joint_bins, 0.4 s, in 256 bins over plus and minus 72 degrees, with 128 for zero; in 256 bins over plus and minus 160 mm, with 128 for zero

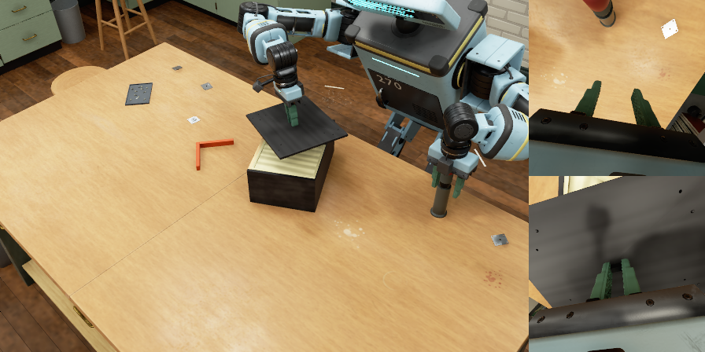R joints 136 42 -92 108 -73 84 92, 481 -143 224, 1 18 -98, -42 -89 -17, 17. L joints 114 68 -64 116 -83 108 -131, 436 350 218, 0 0 -100, 0 100 0, 50. Torso joints 359. Base. Camera 1458 784 1210, -50 -55 -67, -70 71 -6

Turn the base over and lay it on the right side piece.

130 124 122 127 124 131 165 0 128 128 128 128 128 128 128 116 128 128 128 128
